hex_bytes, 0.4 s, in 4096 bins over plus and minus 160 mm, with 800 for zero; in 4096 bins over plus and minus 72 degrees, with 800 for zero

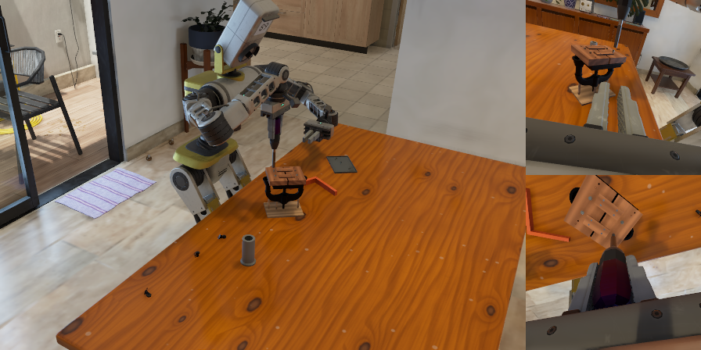R 63 699 1602, 1 100 1, -55 1 -84, 32. L 199 816 1821, -51 8 -85, -86 2 52, 12. Base. Camera 993, 2 47 88, 100 -3 0

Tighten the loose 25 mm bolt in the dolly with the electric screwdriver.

821805820800800800CC6800800800800800800E40800800800
